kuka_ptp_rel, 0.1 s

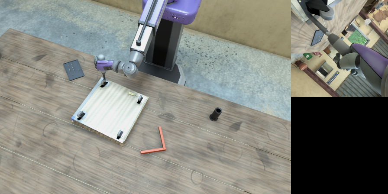R joints -1 71 124 -81 -92 13, 571 -209 189, -66 -75 -4, 75 -64 -17, 0, tips 36 65 102, 19 32 74, 6 29 74, -8 26 69, -20 27 70. Torso joints 690. Base. Camera 1275 283 1107, -51 -14 -85, -35 94 5

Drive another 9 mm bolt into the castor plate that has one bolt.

GRIP(0.2)
